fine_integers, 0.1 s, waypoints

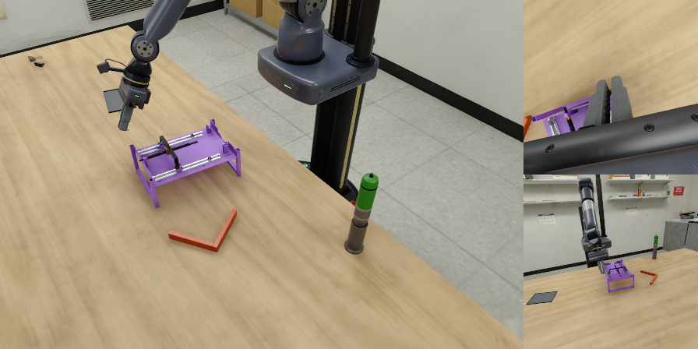R 651 -47 155, 48 4 -88, -20 -97 -15, 6. Base. Camera 928 939 842, -45 -59 -67, -80 60 1
65051,-4750,15525,-29265,3541,-7408,598,0,0,0

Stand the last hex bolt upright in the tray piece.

63225,2411,17094,-29043,3384,-7885,0,-9,-47,-4
